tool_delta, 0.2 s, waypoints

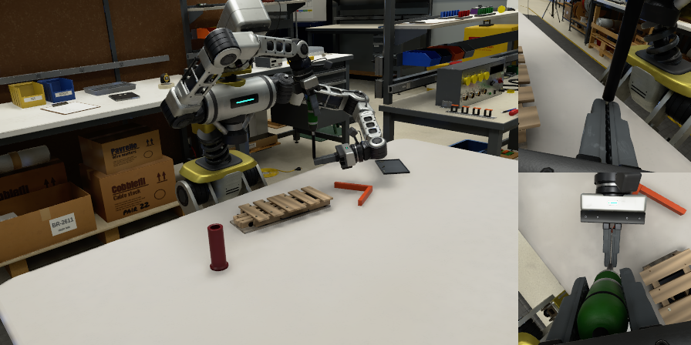R 160 361 1568, 25 96 7, 25 0 -97, 31. L 165 538 1567, -99 16 1, 1 0 100, 2. Base. Camera 1398, -2 34 94, 100 7 0

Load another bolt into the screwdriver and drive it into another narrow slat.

R500500500500500500490 L500500500500500500499 B500500500
